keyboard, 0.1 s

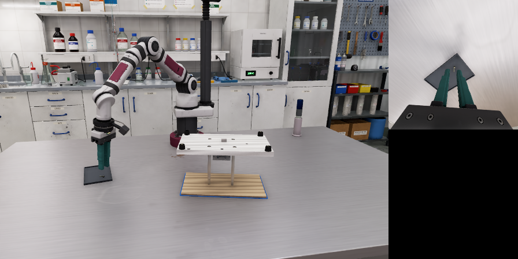R -327 395 901, -12 99 7, -41 1 -91, 17. Camera 449, 0 28 96, 100 1 0

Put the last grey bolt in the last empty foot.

> f5
